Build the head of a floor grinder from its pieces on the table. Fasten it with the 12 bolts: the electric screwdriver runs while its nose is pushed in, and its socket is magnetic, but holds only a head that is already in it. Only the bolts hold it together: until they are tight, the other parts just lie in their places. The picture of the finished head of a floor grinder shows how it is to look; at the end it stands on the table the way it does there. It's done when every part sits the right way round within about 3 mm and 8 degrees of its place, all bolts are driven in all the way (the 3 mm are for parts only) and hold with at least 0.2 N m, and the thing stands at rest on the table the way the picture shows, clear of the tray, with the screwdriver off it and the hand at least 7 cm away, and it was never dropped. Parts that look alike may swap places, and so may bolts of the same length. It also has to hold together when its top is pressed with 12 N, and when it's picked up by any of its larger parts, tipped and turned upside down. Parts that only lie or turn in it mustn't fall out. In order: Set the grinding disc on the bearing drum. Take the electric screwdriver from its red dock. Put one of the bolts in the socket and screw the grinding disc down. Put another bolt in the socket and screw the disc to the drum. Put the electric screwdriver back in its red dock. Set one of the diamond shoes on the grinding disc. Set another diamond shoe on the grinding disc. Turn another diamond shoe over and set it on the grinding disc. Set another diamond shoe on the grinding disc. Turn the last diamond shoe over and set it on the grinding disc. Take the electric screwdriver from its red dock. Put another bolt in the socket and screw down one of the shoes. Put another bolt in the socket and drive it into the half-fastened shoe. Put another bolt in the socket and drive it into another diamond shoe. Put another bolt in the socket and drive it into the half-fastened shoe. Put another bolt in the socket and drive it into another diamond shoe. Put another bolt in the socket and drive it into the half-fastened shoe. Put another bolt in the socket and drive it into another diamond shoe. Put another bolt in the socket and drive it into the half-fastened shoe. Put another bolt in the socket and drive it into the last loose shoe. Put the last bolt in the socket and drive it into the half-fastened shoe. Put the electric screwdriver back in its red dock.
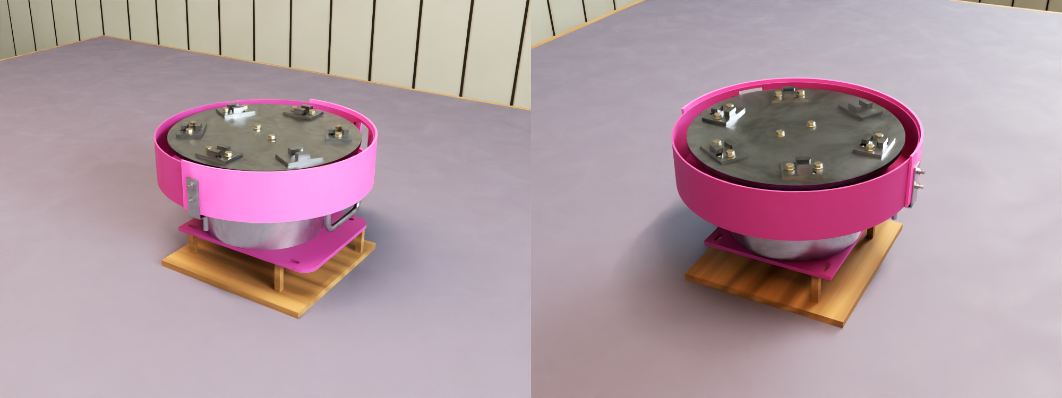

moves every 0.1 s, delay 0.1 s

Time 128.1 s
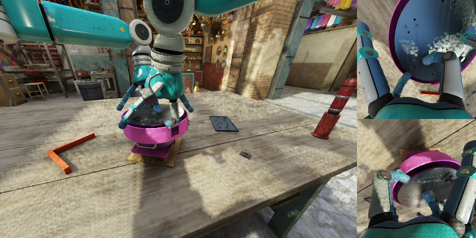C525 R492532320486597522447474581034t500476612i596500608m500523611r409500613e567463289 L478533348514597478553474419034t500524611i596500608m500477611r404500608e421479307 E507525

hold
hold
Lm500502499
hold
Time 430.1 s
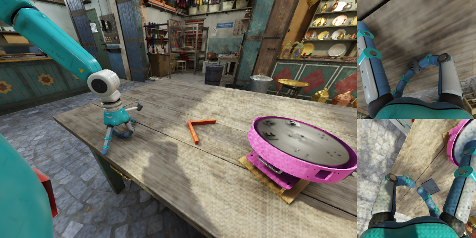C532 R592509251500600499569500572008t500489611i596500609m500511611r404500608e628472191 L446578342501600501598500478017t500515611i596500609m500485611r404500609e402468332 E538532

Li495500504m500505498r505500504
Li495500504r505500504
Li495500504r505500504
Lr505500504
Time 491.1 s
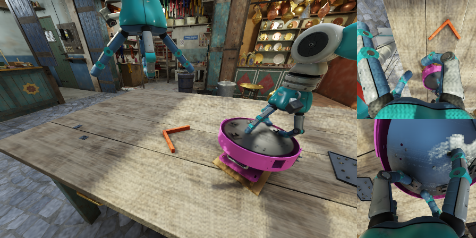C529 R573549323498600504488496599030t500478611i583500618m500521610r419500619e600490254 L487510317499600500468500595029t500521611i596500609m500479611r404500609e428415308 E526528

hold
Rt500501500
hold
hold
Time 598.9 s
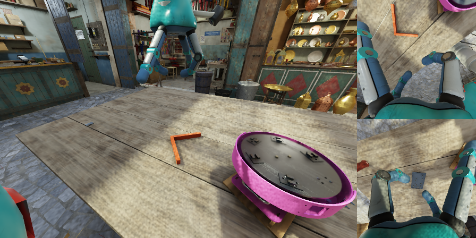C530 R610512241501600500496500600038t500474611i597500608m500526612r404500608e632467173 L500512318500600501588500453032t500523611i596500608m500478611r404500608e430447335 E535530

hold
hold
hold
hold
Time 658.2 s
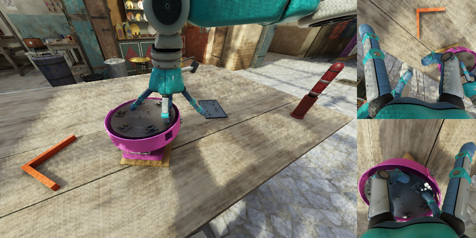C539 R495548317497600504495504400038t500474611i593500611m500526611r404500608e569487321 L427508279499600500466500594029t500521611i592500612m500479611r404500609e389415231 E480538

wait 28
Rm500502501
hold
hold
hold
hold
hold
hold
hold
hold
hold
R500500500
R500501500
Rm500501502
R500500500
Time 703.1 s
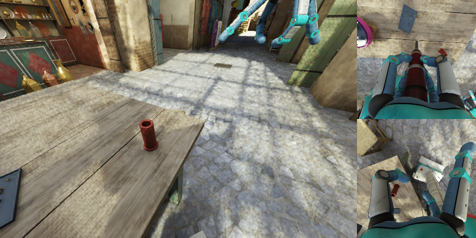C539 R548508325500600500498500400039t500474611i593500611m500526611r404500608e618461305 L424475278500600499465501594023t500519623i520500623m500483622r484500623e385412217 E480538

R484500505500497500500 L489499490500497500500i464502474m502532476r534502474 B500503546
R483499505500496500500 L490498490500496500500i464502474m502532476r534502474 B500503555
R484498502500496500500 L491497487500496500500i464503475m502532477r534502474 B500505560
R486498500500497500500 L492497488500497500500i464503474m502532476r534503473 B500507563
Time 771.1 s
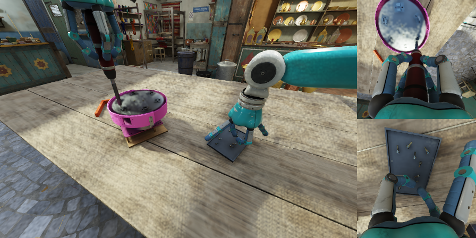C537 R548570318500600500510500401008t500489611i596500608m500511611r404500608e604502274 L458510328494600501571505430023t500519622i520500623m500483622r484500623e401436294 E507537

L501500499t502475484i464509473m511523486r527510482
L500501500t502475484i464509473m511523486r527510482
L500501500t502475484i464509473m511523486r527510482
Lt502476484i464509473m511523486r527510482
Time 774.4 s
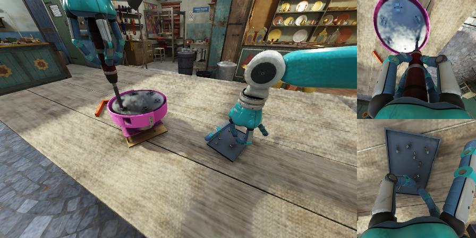C537 R548570318500600500510500400008t500489611i596500608m500511611r404500608e604502274 L459513328494600501571505430023t500519622i520500623m500483622r484500623e401438295 E507537

R500508500500502500500 Lt502476485i464509473m511523486r527510482
R501509500500503500500 Lt502476485i464509474m511523486r527510482
R500508500 Lt502476485i464509474m511523486r527510482
R500507500500502500500 Lt502476485i464509473m511523486r527510482
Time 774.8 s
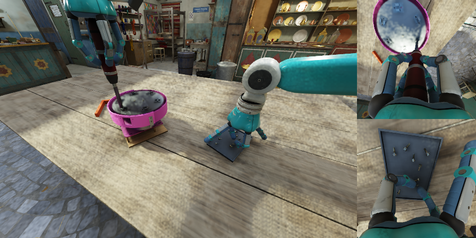C537 R549574319500600500506500400008t500489611i596500608m500511611r404500608e603504273 L459514328494600501571505430023t500519622i520500623m500483622r484500623e401438295 E507537

R501505500 L499503499t502476485i464509473m511523486r527510482
R501504499 Lt502476485i464509473m511523486r527510482
R500502499 Lt502476485i464509474m511523486r527510482
R500502500 L499502500t502476485i464509474m511523486r527510482
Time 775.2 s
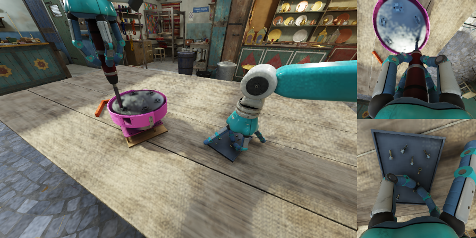C537 R549578319500600500504500400008t500489611i596500608m500511611r404500608e602506273 L459514328494600501571505430023t500519622i520500622m500483622r484500623e401438295 E507537

R500503500 Lt502476485i464509473m511523486r527510482
R499503500 Lt502476485i464509473m511523486r527510482
Rt500499501 L499503499t502476485i464509473m511523486r527510482
Rm500501502 Lt502476485i464509474m511523486r527510482
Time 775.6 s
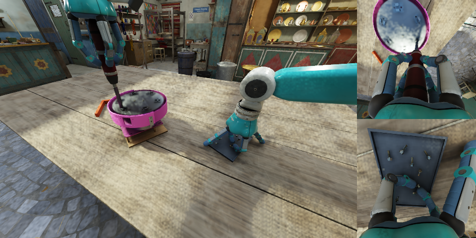C537 R549579319500600500504500400007t500490610i596500608m500510610r404500608e601506273 L459514328494600501571505430023t500519622i520500623m500483622r484500623e401438296 E507537

Rt500500502m500500502 Lt502476485i464509474m511523486r527510482
Rt500503502m500497502 Lt502476485i464509474m511523486r527510483
Lt502476485i464509473m511523486r527510482
Rt500504501m500496501 Lt502476485i464509473m511523486r527510482
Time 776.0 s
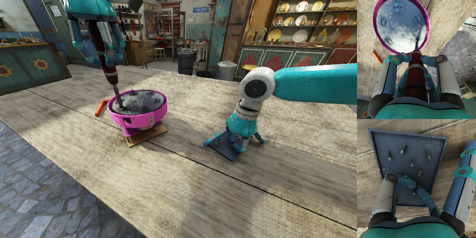C537 R549579319500600500504500400005t500491610i596500608m500509610r404500608e601506273 L459514328494600501571505430023t500519622i520500623m500483622r484500623e401438296 E507537

Rt500504501m500496501 Lt502476485i464509474m511523486r527510482
Rt500502501m500498501 L500503500t502476485i464509474m511523486r527510483
Rt500501499i499500501m500497498r501500501 Lt502476485i464509474m511523486r527510483
R500499499t500502498i496500504m500496496r502500502 Lt502476485i464509473m511523486r527510482
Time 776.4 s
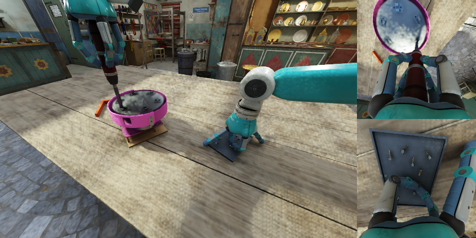C537 R549579319500600500504500400000t500495611i596500608m500506611r404500608e601506273 L459514328494600501571505430023t500519622i520500623m500483622r484500623e401438296 E507537

R500495500i495500504r504500503 Lt502476485i464509474m511523486r527510482
R501488500t500503498i495500504m500495497r504500503 Lt502476485i464509474m511523486r527510482
R501482500t500504498m500494497r503500503 Lt502476485i464509474m511523486r527510482
R500486500t500504497i495500504m500494496r505500504 L499502499t502476485i464509474m511523486r527510483
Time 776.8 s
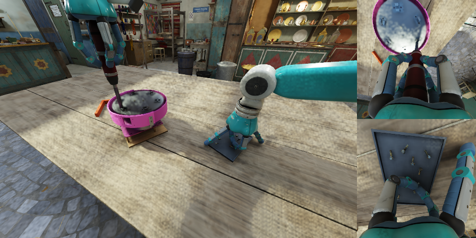C537 R549577319500600500504500400000t500494611i592500612m500506610r407500612e602505273 L459514328494600501571505430023t500519622i520500623m500483622r484500623e401438296 E507537

R500493500t500505496i495500504m500493495r505500504 Lt502476485i464509474m511523486r527510483
Rt500506495i494500504m500492494r505500504 Lt502476485i464509474m511523486r527510482
Rt500507495i496500502m500491494r504500503 Lt502476485i464509474m511523486r527510482
Rt500507494i497500502m500490493 Lt502476485i464509474m511523486r527510482
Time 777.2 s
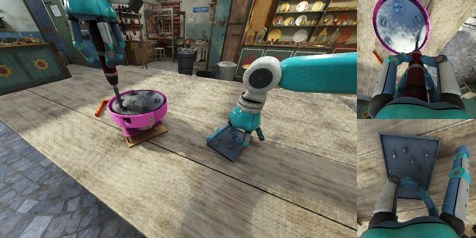C537 R549573319500600500504500400000t500494611i587500616m500506610r412500615e603503273 L459514328494600501571505430023t500519622i520500623m500483622r484500623e401438296 E507537

Rt500508494i495500503m500489492r501500501 L499503500t502476485i464509474m511523486r527510483
Rt500508493i494500503r501500501 Lt502476485i464509474m511523486r527510483
Ri495500503 Lt502475484i461508470m510524486r527510483
Ri496500502 Lt502475484i464509474m510524486r527510482
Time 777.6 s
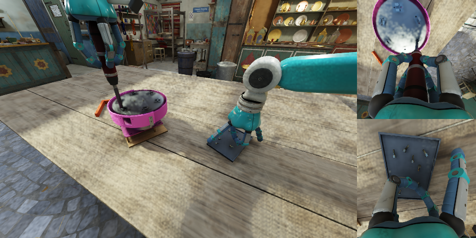C537 R549573319500600500504500400000t500495611i582500619m500506611r414500617e603503273 L459515328495600501571505430023t500518622i520500623m500482622r483500623e401438296 E507537

Ri496500502 L499502499t502476485i464509474m511524486r527510482
Ri497500501 Lt502476485i464509474m511524486r527510482
Rr501500501 Lt502476485i464509474m511524486r527510483
Ri498500501 Lt502475485i464509474m511524486r527510483
Lt502475485i464509474m511524486r527510483
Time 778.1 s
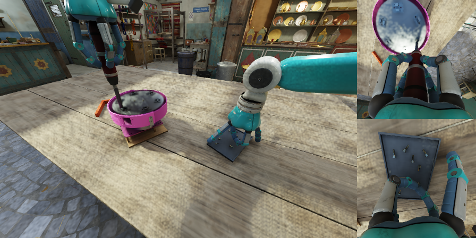C537 R549573319500600500504500400000t500495611i576500621m500506611r415500617e603503273 L459515328495600501571505430023t500519622i520500623m500482622r483500623e401438296 E507537

Lt502476485i464509474m511524486r527510482
Lt502476485i464509474m511524486r527510482
Lt502476485i464509474m511524486r527510482
Lt502475485i464509474m511524486r527510483
Lt502476485i464509474m511524486r527510483
Lt502476485i464509474m511524486r527510482
Lt502476485i464509474m511524486r527510482
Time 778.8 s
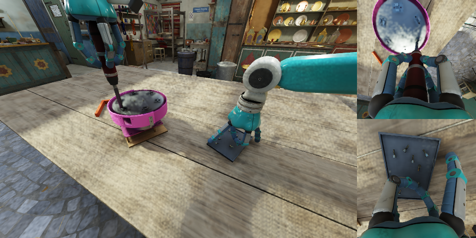C537 R549573319500600500504500400000t500495611i575500622m500506611r416500618e603503273 L459515328495600501571505430023t500519622i520500623m500482622r483500623e401438296 E507537

Lt502476485i464509474m511524486r527510483
Lt502476485i464509474m511524486r527510483
Lt502476485i464509474m511524486r527510482
Lt502476485i464509474m511524486r527510482
Lt502476485i464509474m511524486r527510482
R499495500500503500500 L499500500t502476485i464509474m511524486r527510483
R499492499500508500500 L499497500t502476485i464509474m511524486r527510483
R498489499501518500500 L499492499t502476485i464509474m511524486r527510482
R498488498500530500500 L500485498t502476485i464509474m511524486r527510482
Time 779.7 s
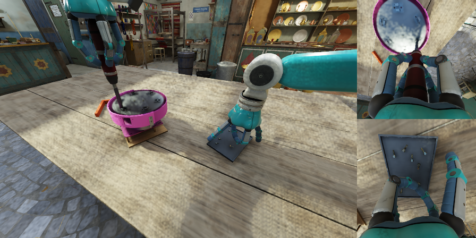C537 R549571319500600500495500400000t500495611i575500622m500506611r416500618e603503273 L459514328495600501571505430023t500519622i520500623m500482622r483500623e401438295 E507537

R497490497500541500500 L500474499t502475483i464509473m511524485r527510482
R496492495500548500500 L501467498t502474483i464509473m511524485r527510482
R495494496500551500500 L503470497501500498500t502475483i464509473m511524485r527510482
R495494497500552500500m500490492 L507475496500500496500t502475484i464509473m511524485r527510482
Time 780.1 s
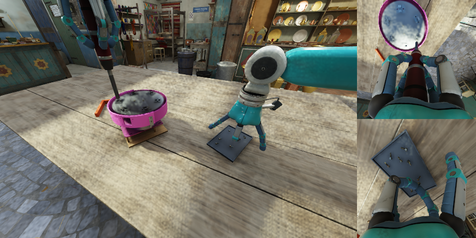C537 R547568318500600500436500424000t500495611i575500622m500506611r416500618e603505272 L459503328495600501571505430023t500518622i520500623m500482622r483500623e400435293 E507537

R495494496500552500500 L509484495500500495500t502475484i464509473m511524485r527510482
R496493495500552500500 L511491493500500494500t502475484i464509473m511524485r527510482
R496494495500551500500 L511496491500500493500t502475484i464509473m511524485r527510482
R496494496500551500500t500509492e495510497 L511497490500500493500t502475484i464509473m511524485r527510482
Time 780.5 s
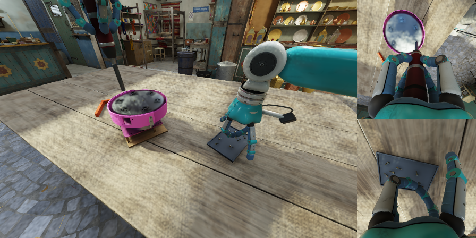C537 R545566316500600500400500492000t500495611i575500622m500506611r416500618e601510270 L463498326503600501571499430023t500518622i520500623m500482622r483500623e399433292 E507537

R495494496500552500500 L511497490500500493500t502475484i464509473m511524485r527510482
R495494497500552500500 L511496490500500493500t502475484i464509473m511524485r527510482
R494494496500552500500 L511496491500500493500t502475484i464509473m511524485r527510482
R494494495500552500500 L511497490500500492500t502475484i464509473m511524485r527510482
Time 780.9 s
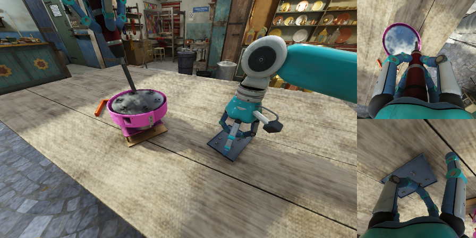C537 R543563315500600500424500565000t500495611i575500622m500506611r416500618e599515268 L468498322514599501571491430023t500518622i520500623m500482622r483500623e397433291 E507537

R495494496500553500500 L512498490500500492500t502475484i464509473m511524485r527510482e496499497
R496494497500551500500m500490493e496504498 L512498489500500493500t502475484i464509473m511524485r527510482
R496493496499544503500e505495502 L512497489500500493500t502475484i464509474m511524485r527510482
R497493495499535506500 L512497491500500493500t502475484i464509474m511524485r527510482
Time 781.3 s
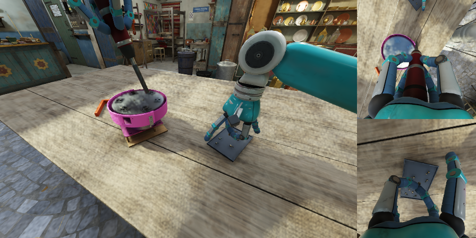C537 R541561313499600500491500600000t500495611i575500622m500506611r416500618e595520266 L474498318525597501569483430023t500518622i520500623m500482622r483500623e395434290 E507537

R496492495499523510500 L512497491500500493500t502475484i464509474m511524485r527510482
R495491495499512514500 L512497490500500492500t502475484i464509474m511524485r527510482
R496490495499505516500 L511497490500500492500t502475483i464509473m511524485r527510482
R496490494500501517500 L510497491500500493500t502475483i464509473m510524485r527510482
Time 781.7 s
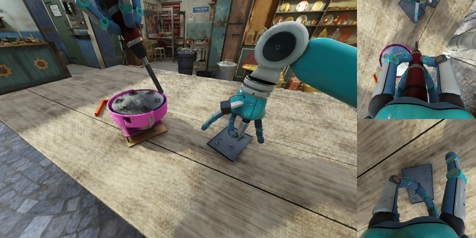C537 R539558312482598500521504598000t500495611i575500622m500506611r416500618e597522262 L480498314536593501567475430023t500518622i520500623m500482622r483500623e394435290 E507537

R496490495500499518500 L510497490500500493500t502475483i464509473m510525485r527510482
R495491495500499518500 L511497490500500493500t502475484i464508473m510525485r527510482
R495492495500500518500m500489492 L512497491500500493500t502475484i464508473m510525485r527510482
R495492495500500518500 L512497491500500493500t502475484i464508473m510525485r527510482
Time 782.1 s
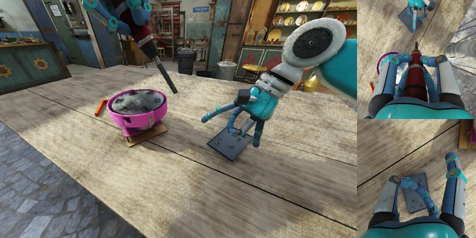C537 R536555310456590500519509598000t500495611i575500622m500506611r416500618e601527255 L485497310546589501564468430023t500518622i520500623m500482622r483500623e392436290 E507537

R495492495500500518500 L511499490500500493500t502475484i464508473m510525485r527510482
R495492495500500518500 L510503491500500493500t502475484i464508473m510525485r527510482
R495492495500500518500 L509513493500500494500t502475484i464508473m510525485r527510482
R494492495500500517500 L509523494500500496500t502475484i464508473m510525485r527510482
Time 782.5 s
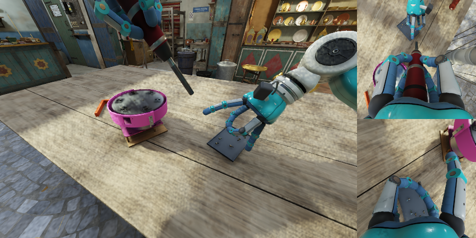C537 R534552308433575500516514598000t500495611i575500622m500506611r416500618e602531248 L490499307554584501560462430023t500518622i520500623m500482622r483500623e392438290 E507537

R495492496501500516500 L511532494t502475484i464508473m510525485r527510482e513510512
R497493497501501515500 L515535495t502475484i464508473m510525485r527510482
R498495497500501511500 L521528495t502475484i464508473m510525485r527510482
R498497498500500506500 L524518496t502475484i464508473m510525485r527510482
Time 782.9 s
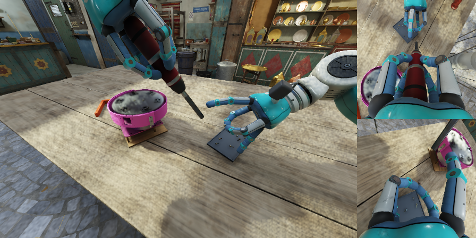C537 R531549306418557501513517598000t500495611i575500622m500506611r416500618e601536241 L496514304556583500559460430023t500518622i520500623m500482622r483500623e397444296 E507537

R498498499500499503500 L523508499t502475484i464508473m510525484r527510482
R499498499t500508493 L519500502t502475484i464508473m510525484r527510482
L514497503t502475484i464508473m510525484r527510482
L509497502t502475484i464508473m510525484r527510482
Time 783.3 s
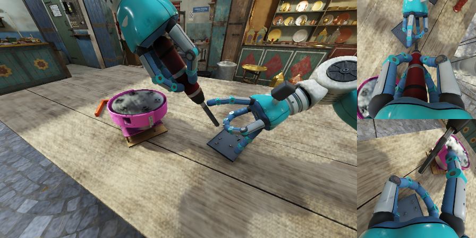C537 R531549306415553500512518598000t500495611i575500622m500506611r416500618e600537240 L506518305556583501559460430023t500518622i520500623m500482622r483500623e408447301 E507537

L504497500t502475484i464508473m510525484r527510482
Lt502475484i464508473m510525484r527510482
Lt502475484i464508473m510525484r527510482
Lt502475484i464508473m510525484r527510482
Lt502475484i464508473m510525484r527510482
Lt502475484i464508473m510525484r527510482
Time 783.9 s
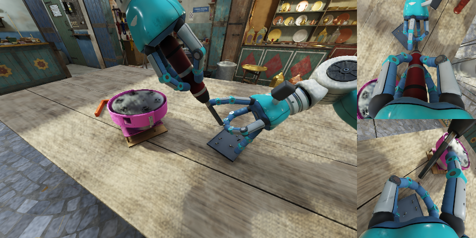C537 R531549306416554500512518598000t500495611i575500622m500506611r416500618e600537240 L507518305556583501559460430023t500518622i520500623m500482622r483500623e410447302 E507537

Lt502475484i464508473m510525484r527510482
Lt502475484i464508473m510525484r527510482
Lt502475484i464508473m510525484r527509482
Lt502475484i464508473m510526484r527509482
Lt502475484i464508473m510526484r527509482
Lt502475485i464508473m510526484r527509482
Lt502475485i464508473m510526484r527509482
Lt502475485i464508473m510526484r527509482
L501498501t502475484i463508473m510526484r527509482
L504499503t502476484i463508473m510526484r527509482
L505499502t502476484i464508473m510526484r527509482
L504500501t502475484i464508473m510526484r527509482
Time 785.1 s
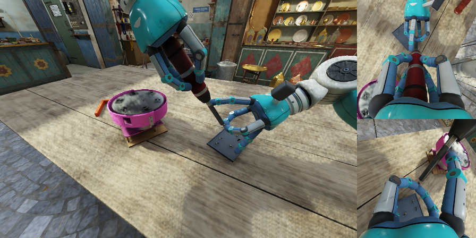C537 R531549306416554500512518598000t500495611i575500622m500506611r416500618e600537240 L509518306556583501559460430023t500518622i520500623m500482622r483500623e411448302 E507537

L502500499t502475484i464508473m510526484r527509482
L501499498t502476485i464508473m510526484r527509482
L501499499t502476485i463508473m510526484r527509482
Lt502476485i463508473m510526484r527509482
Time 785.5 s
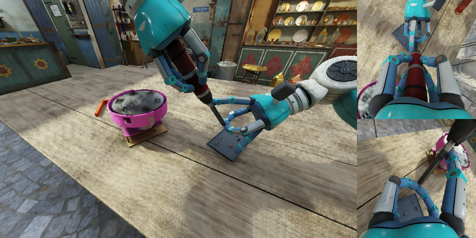C537 R531549306416554500512518598000t500495611i575500622m500506611r416500618e600537240 L509519306556583501559460430023t500518622i520500623m500482622r483500623e412448303 E507537

R500497499 L501498501t502475485i463508473m510526484r527509482
L501497501t502475484i464508473m510526484r527509482
Lt502476485i463508473m510526484r527509482
L500497500t502476485i463508472m510526484r528509482
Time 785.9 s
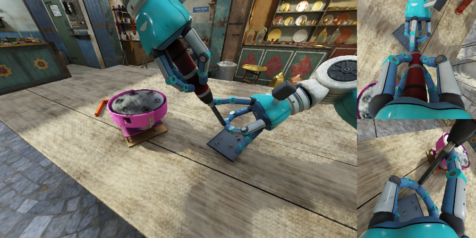C537 R531549306416554500512518598000t500495611i575500622m500506611r416500618e600537240 L510519307556583500559460430023t500518622i520500623m500482622r483500623e412448303 E507537

Lt502476485i463508472m510526484r528509482
Lt502476485i463508473m510526484r528509482
Lt502476485i463508473m510526484r528509482
Lt502476485i463508473m510526484r528509482
Lt502476484i463508472m510526483r528509481
Lt502476484i463508472m510526483r528509481
Lt502476485i463508473m510526484r528509482
Lt502476485i463508473m510526484r528509482
L500498499500499499500t502476485i463508472m510526483r528509481
L500498499497495499500t502476485i463508472m510526483r528509481
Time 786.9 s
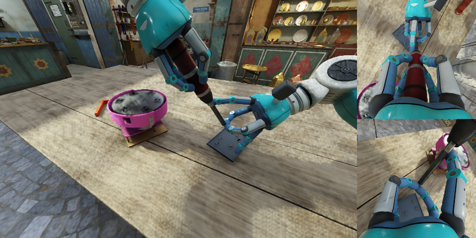C537 R531548306416554500512518598000t500495611i575500622m500506611r416500618e600537240 L510519307556583500559460430023t500518622i520500623m500482622r483500623e412448303 E507537

L500498499493489500500t502476485i463508472m510526484r528509482
L501498499488482500500t502476485i463508473m510526484r528509482e503496500
L501498499483476500500t502476485i463508473m510526484r528509482
L500498500480472500500t502476485i463508473m510526484r528509482
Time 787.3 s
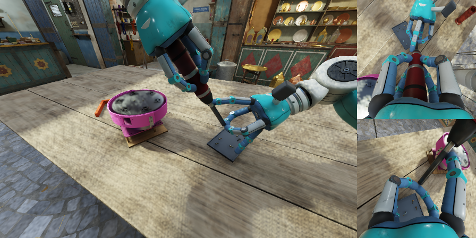C537 R531549306416554500512518598000t500495611i575500622m500506611r416500618e600537240 L510519307556583500572451450023t500518622i520500623m500482622r483500623e413448303 E507537

L500498500479471500500t502476485i463507473m510526484r528509482
L501498500479472500500t502476485i463507472m510526483r528509482e501498499
L501498500480472500500t502476485i463507472m510526483r528509482
L501498500481473500500t502476485i463507473m510526484r528509482
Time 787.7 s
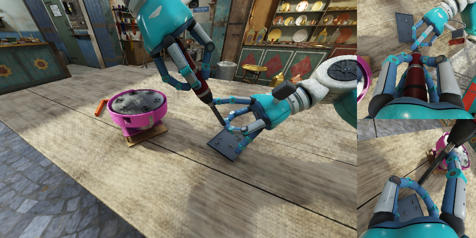C537 R531548306416554500512518598000t500495611i575500622m500506611r416500618e600536240 L510518307556583497583444502023t500518622i520500623m500482622r483500623e413447303 E507537

L500498501483476499500t502476484i463507472m510526483r528509481
L500499500493490499500t502475484i464507473m510527483r528509482
Rt500507493 L501498499503503500500t502475484i463507472m510527483r528509481
Rm500488491 L501497499501500500500t502476485i464507473m510527483r528509482
